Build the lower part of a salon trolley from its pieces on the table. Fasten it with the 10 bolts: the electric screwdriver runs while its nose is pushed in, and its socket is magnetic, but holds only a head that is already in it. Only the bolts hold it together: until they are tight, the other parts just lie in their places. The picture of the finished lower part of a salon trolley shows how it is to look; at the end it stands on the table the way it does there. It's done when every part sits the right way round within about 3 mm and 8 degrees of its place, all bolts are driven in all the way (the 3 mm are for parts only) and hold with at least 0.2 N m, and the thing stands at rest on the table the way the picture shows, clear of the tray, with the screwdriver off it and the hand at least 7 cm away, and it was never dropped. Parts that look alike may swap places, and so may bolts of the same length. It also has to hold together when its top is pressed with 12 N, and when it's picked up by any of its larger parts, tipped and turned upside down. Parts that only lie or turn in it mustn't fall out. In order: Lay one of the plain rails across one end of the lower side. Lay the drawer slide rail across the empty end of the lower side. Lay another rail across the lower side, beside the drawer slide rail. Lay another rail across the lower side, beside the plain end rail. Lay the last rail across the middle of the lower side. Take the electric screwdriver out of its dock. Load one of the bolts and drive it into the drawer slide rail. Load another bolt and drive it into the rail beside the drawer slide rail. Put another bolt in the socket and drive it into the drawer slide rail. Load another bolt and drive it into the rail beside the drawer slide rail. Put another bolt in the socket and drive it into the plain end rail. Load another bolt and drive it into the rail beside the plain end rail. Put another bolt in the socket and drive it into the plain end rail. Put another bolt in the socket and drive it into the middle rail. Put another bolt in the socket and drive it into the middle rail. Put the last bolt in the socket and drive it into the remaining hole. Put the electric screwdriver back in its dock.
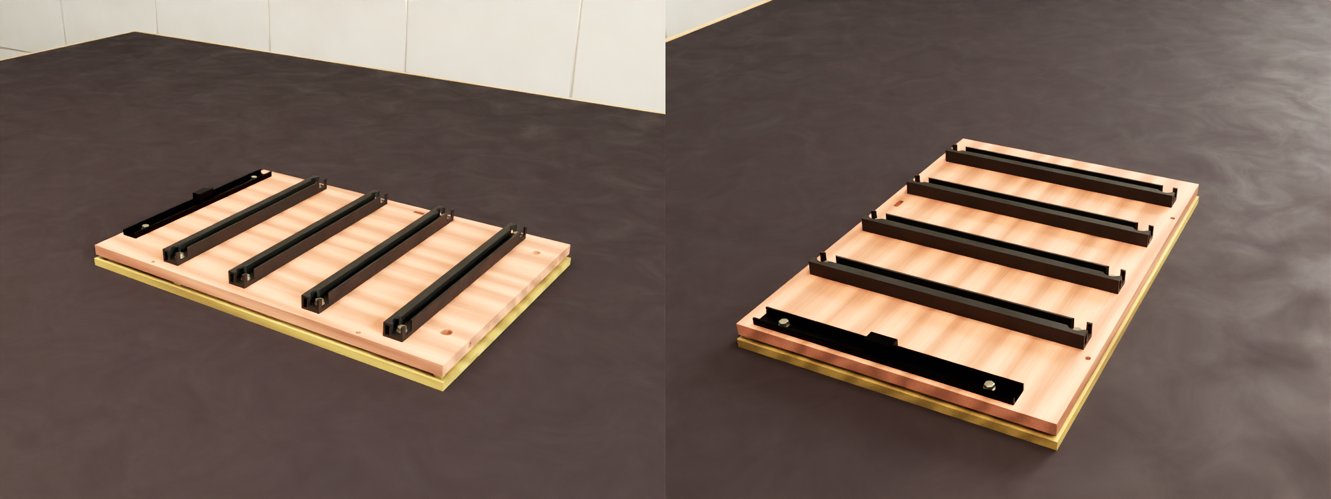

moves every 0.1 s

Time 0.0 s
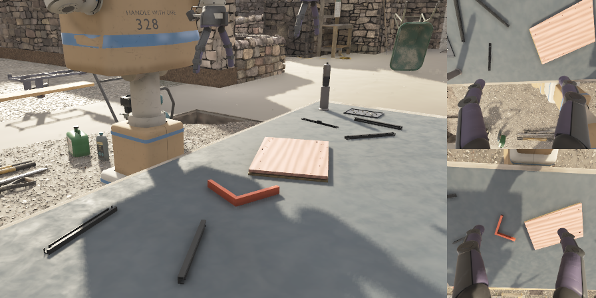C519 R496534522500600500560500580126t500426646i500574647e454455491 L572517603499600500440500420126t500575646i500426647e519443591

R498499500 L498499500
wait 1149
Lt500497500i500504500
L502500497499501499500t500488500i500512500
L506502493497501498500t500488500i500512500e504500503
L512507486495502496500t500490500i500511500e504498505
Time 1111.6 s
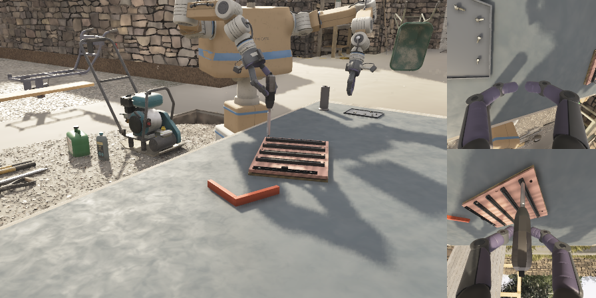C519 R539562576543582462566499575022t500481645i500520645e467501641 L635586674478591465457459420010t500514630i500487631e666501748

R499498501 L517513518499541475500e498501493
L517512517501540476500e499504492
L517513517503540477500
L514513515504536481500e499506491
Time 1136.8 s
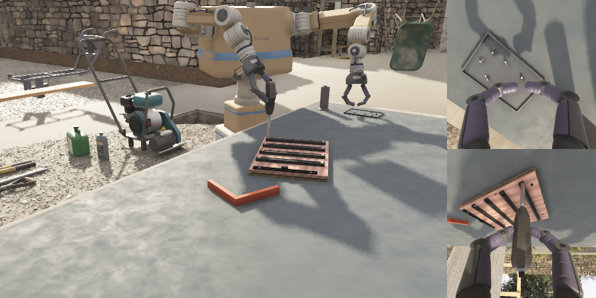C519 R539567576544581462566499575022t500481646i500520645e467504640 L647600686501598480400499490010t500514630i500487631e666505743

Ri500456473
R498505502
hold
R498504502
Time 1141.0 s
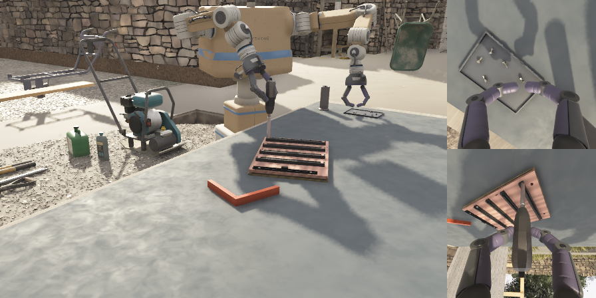C519 R539567576542581459570500572022t500482645i500520645e468513639 L647602685501598480401499489010t500514630i500487631e666506742

R499498502500505500500 L498513501500497499500
R499498502500502500500i500455473 L499511501
R499497502500498500500 L499509501
R498492501 L499505501
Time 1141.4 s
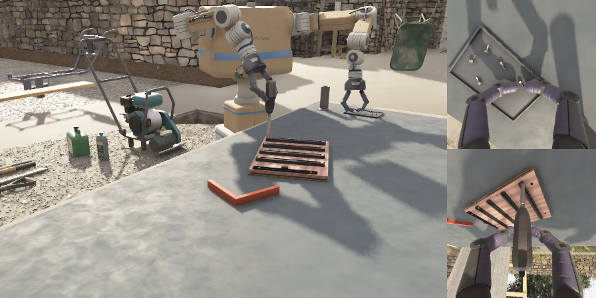C519 R539566576541581459570500571022t500482645i500521646e468513639 L646607685503598480401500487010t500514630i500487631e665509741

R498488501 L499503502
R499488501500500500500i500455472 L499501502
hold
hold
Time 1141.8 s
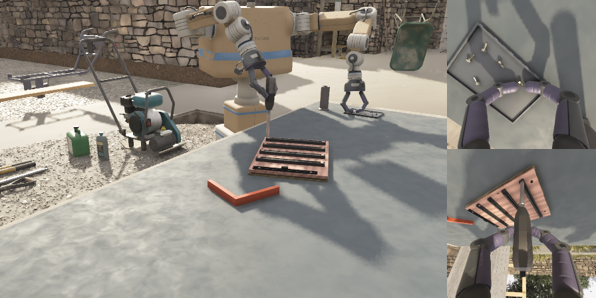C519 R539563576541582460570499571022t500482645i500521646e468511639 L646608685503598480401500487010t500514630i500487631e665510741

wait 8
Rt500532483 L500500500
hold
L499499501
hold
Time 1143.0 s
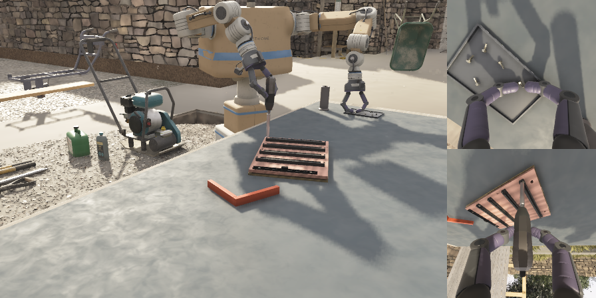C519 R539564576541582460570499571022t500482645i500521646e468511639 L646608685503598480401500487009t500513630i500487630e665510740

hold
L500500501
hold
Lt500496501i500504501
L499499501
Li500505500
Lt500497500i500505500
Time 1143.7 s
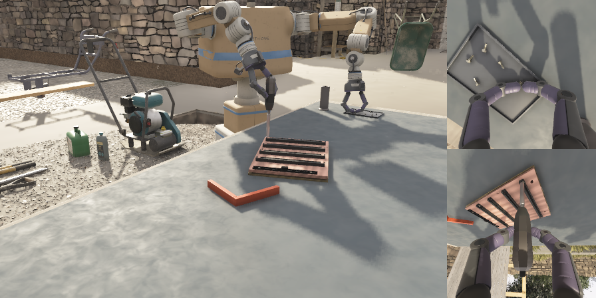C519 R539564576541582460570499571022t500482645i500521646e468511639 L646608685503598480401500487001t500509630i500491631e665510740

Ri500454471 Lt500497500i500505500
Lt500496500
Lt500501500i500501500
Lt500499498i500504497e503520506
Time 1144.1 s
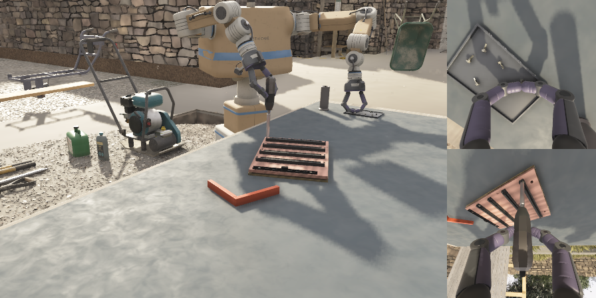C519 R539564576541582460570499571022t500482645i500521646e468511639 L646608685503598480401500487000t500507630i500494631e665510740

Lt500497497i500507495
hold
Li500506497
hold
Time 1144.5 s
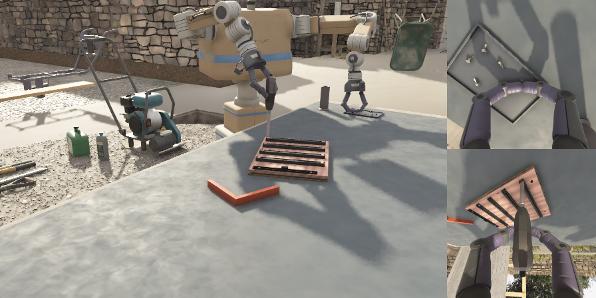C519 R539563576541582460570500571022t500482645i500521646e468512639 L646608685503598480401500487000t500508629i500494630e666515742

hold
hold
hold
hold
hold
hold
hold
hold
hold
hold
hold
Rt500531483
hold
hold
hold
hold
hold
hold
hold
hold
hold
hold
hold
hold
hold
hold
hold
hold
hold
hold
hold
hold
hold
hold
Ri500454470
hold
hold
hold
hold
hold
hold
hold
hold
hold
hold
hold
hold
Rt500531484
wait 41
Ri500454469
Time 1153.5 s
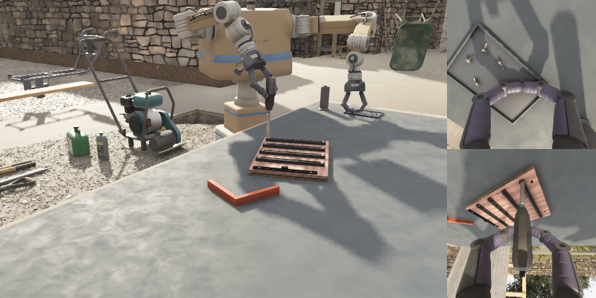C519 R539564576541582460570499571022t500482645i500521646e468512639 L646608685503598480401500487000t500508629i500494630e666515742

hold
hold
R499495502i500454470
R499492502 L499497500
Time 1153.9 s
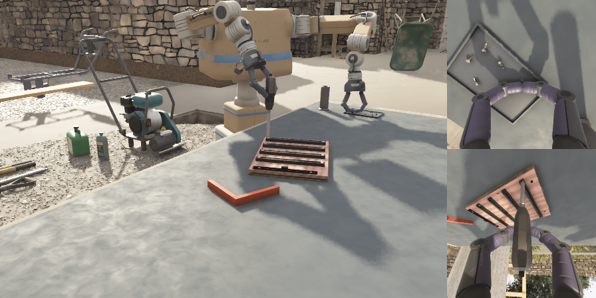C519 R539563576541582460570500571022t500481646i500520645e468512639 L646608685503598480401500487000t500508629i500494630e666515742

R500488502 L498491500
R501485503500499500500 L498484501i500506496
R501481505500498500500 L496478499499495502500
R502478508500497500500 L493473496497488505500
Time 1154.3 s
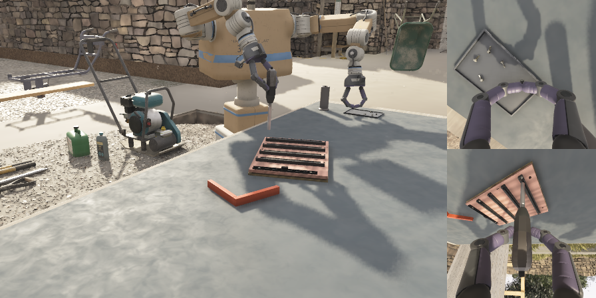C519 R539557577542582460569499572022t500481646i500520645e469508639 L645601685502598479402498482000t500508629i500495630e666512743

R505476510500496500500 L490474494496479509500
R509474512500494499500 L488478492494470514500
R510473515500492499500 L488482489494464517500
R511473518500492500500e508482505 L486484486495462519500
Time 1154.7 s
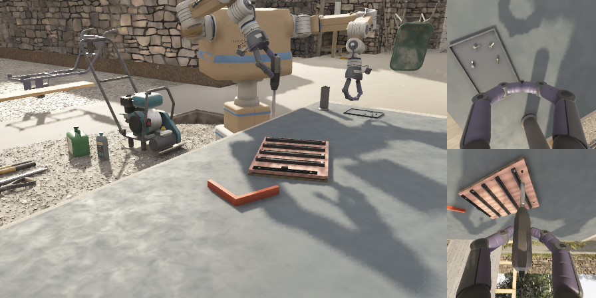C519 R543548581546581464563499578022t500481646i500520645e471503640 L641594681495596471417479448000t500508629i500495630e668511747

R512473519500492500500e507478506 L484485486496462521500
R512474519500492500500e507477507 L483487486497462522500
R512475519500492499500e508477508 L482488486498463523500
R512476519500492499500e509478510 L480489486499464524500
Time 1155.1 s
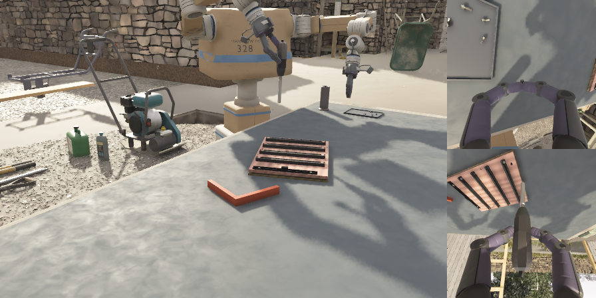C519 R549537590550581470552499585022t500481646i500520645e473494643 L632588673483590460474456414000t500508629i500495630e668512749

R513474519500491500500 L480488485499464525500e500505501
R512474521500491500500 L480487485501465526500
R512474522500492499500e511482510 L481489485502466527500
R512477521501492499500 L480492485503467528500e500510497
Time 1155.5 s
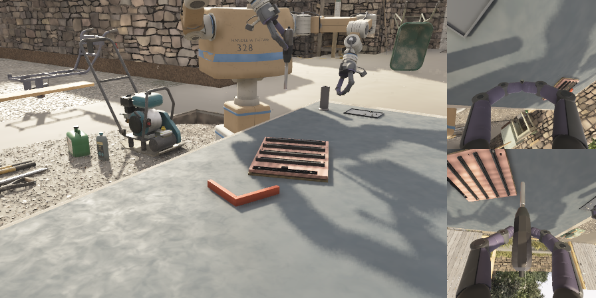C519 R555527598554581477541499591022t500481646i500520645e476485647 L624584666473582450536460415000t500508629i500495630e668515749

R513473520500492499500e516481515 L480491484504468529500
R513472520500491500500 L480490484505469530500
R511475520500492500500 L480491485506470531500
R513475520500492499500 L481490485507471532500
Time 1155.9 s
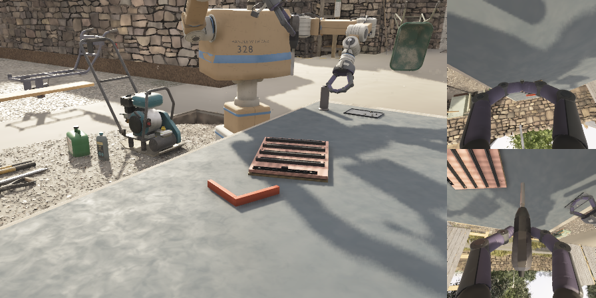C519 R561516607557581484530498595022t500481646i500520645e482477653 L615580659463572442580493441000t500508629i500495630e668519748

R513476520500492499500e520486515 L480491484508472533500
R513476520500492500500 L481492484509473533500
R511477519500492500500 L481492485510475533500
R510481517500493499500e518492514 L481492485511476534500
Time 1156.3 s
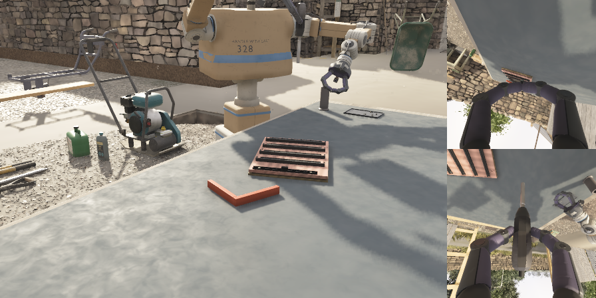C519 R568506615558581491518498598022t500481646i500520645e490471660 L607576652454561435588542477000t500508629i500495630e667525746

R508484515500495499500 L480492484512477535500
R505488513500496500500 L480492484512478535500
R504489511500497500500 L480492485513479536500
R503492508500497499500 L481491487514481537500e494515492
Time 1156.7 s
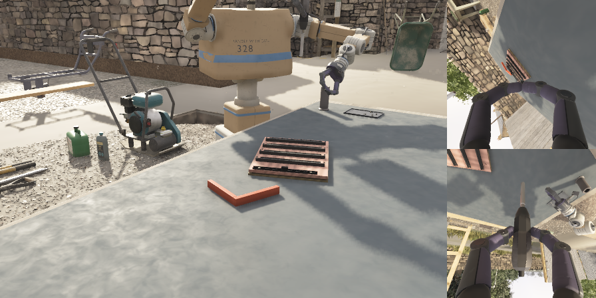C519 R571502619559581494513498599022t500481646i500520645e495469665 L600573644447548430556582514000t500508629i500495630e665532742

R501494505 L481490487515483537500
L482491485515484537500
L481491484516486538500
L480491484516487538500
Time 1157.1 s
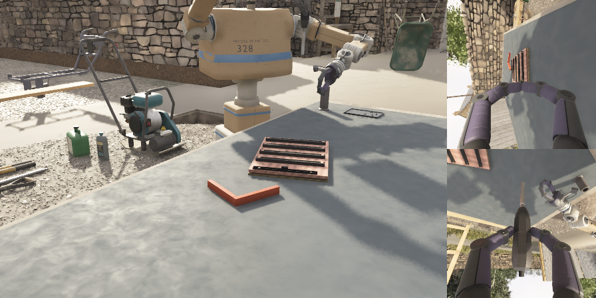C519 R571501620559580495512498599022t500481646i500520645e496469666 L592569637440534427501591541000t500508629i500495630e662539739

L480491484517488538500
L480491484517490538500
L480491484518492538500
L479491485518494538500e482520486
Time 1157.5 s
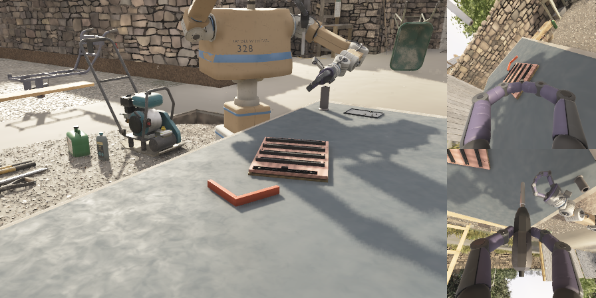C519 R571501620559580495512498599022t500481646i500520645e496469666 L585566631436520426455568558000t500508629i500495630e655548734

L479490484519495539500
L480490484519497538500
L482491484517498534500
L484493486514499528500
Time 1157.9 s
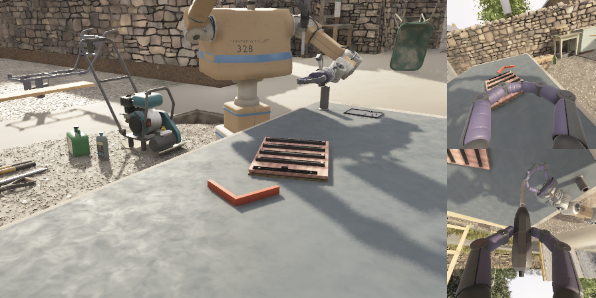C519 R571501620559580495512498599022t500481646i500520645e496469666 L576562623433503426427512567000t500508629i500495630e647557728

L485494488509500518500
L487495490504500507500
L491496493
L495497497
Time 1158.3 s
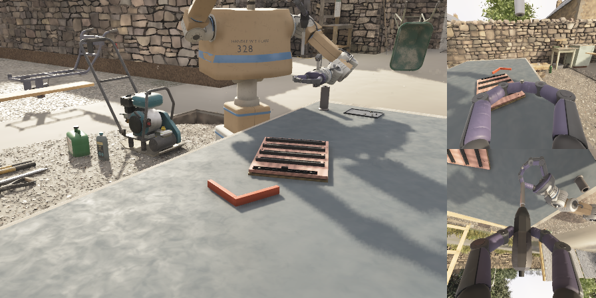C519 R571501619559580495512498599022t500481646i500520645e496469666 L572561619433500426426499567000t500508629i500495630e641559724

hold
Ri500454469
hold
hold
hold
hold
hold
hold
hold
hold
hold
hold
hold
hold
hold
hold
hold
hold
hold
hold
hold
hold
hold
hold
hold
hold
hold
Rt500531484
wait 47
R498500502
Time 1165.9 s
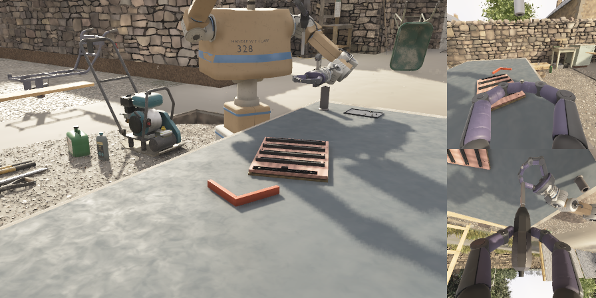C519 R571501619560580495512498599022t500481646i500520645e496469666 L572561619433500426426500567000t500508629i500495630e641559724

R498506502500499500500 L499499501500502500500
R498514501 L500499501500504500500
R498525500499498500500 L500499501500504500500
R497534501498497500500
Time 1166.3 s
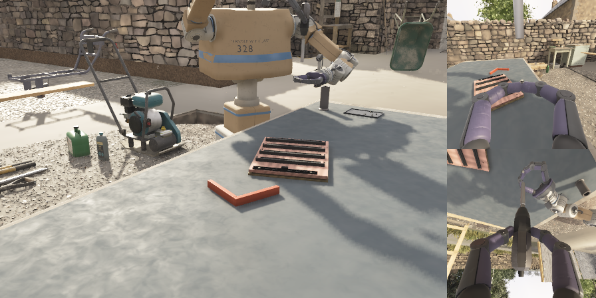C519 R571509619559580495509499600022t500481646i500520645e492471661 L572561619430500429429499570000t500508629i500495630e641558723

R496532502498497500500
R496523503
R498512504
hold
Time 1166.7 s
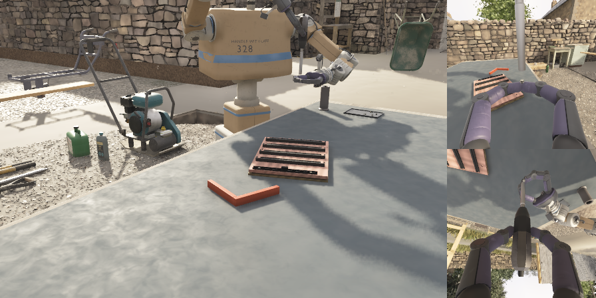C519 R571518619560580495507500600022t500481646i500520645e484477654 L572561619429500429429500571000t500508629i500495630e641558723

hold
hold
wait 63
L499498500
L498496500
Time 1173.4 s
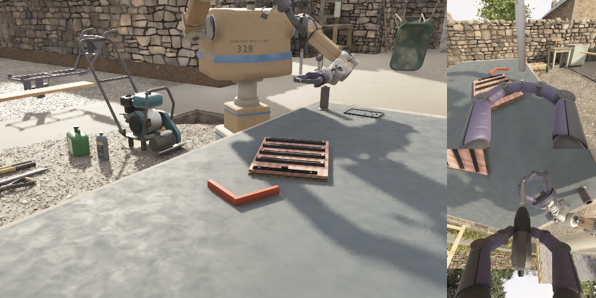C519 R571518620559580495507500600022t500481646i500520645e484477654 L572561619429500429429500571000t500508629i500495630e641558723

L498493500
L498492501
L499493502
L500493501
